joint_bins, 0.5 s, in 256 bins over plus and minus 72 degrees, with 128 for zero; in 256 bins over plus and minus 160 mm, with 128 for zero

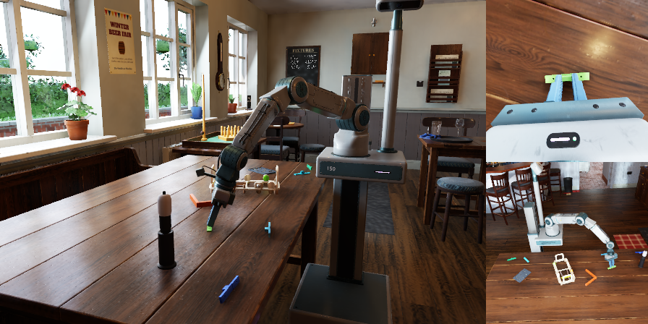R joints 34 68 7 65 -33 35 -120, 653 -392 21, 13 -31 -94, -92 -40 0, 17. Torso joints 539. Base. Camera 1695 92 444, -92 -33 -19, -34 94 0

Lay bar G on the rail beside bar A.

134 109 128 152 127 123 127 32 128 128 128 128
